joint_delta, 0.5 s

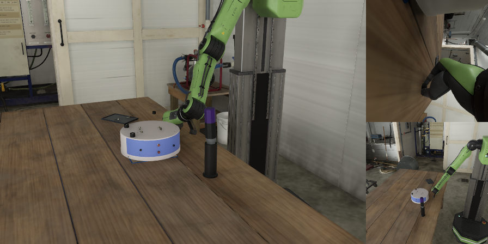R joints 4 32 37 -97 78, 102 -507 13, -72 35 -60, -44 -90 0, 5, tips 16 33 124, 16 60 125, 7 45 63, -10 43 56. Torso joints 841. Base. Camera 1504 -912 508, -91 29 -31, 30 95 -1

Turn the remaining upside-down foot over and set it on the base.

R435502619474538495t501510497i501490497m500499500r500500500
